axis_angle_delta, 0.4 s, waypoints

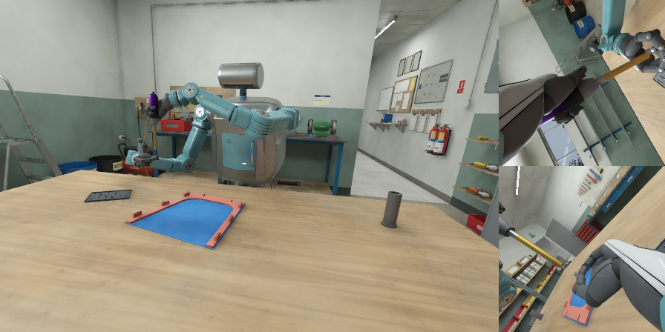R 512 -198 140, -20 97 11, 98 21 -5, 0, tips 18 40 106, 19 52 108, 7 45 63. L 557 -225 318, 81 -46 -36, 51 86 4, 0, tips 66 -95 79, 21 -30 77, 5 -27 63. Base. Camera 1193 523 353, -89 -39 -24, -41 91 4

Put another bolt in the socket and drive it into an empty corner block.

right position: -0.4 0.6 0.6; rotation: 0.86 -0.19 0.48 5.7; thumb: 0.1 0.5 -0.3; index: 0.1 -0.4 -0.2; middle: 0.0 0.0 0.0
left position: -0.1 0.0 0.0; rotation: 0.64 0.66 0.38 0.4; gripper: 0.0; thumb: -0.1 0.0 0.1; index: 0.0 -0.1 -0.7; middle: 0.0 -0.5 -0.5
base: 0.0 0.0 0.0
